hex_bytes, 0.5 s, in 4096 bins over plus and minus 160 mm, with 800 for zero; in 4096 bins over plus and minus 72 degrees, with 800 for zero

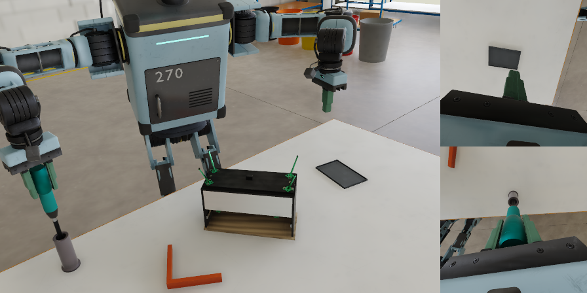R -442 467 710, -2 100 1, -69 0 -72, 36. L 301 473 1081, 0 100 1, -36 0 93, 0. Base. Camera 716, -3 48 88, 100 7 0

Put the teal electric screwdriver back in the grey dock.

7F97E9B04800800800FFF800800800800800800FFF800800800
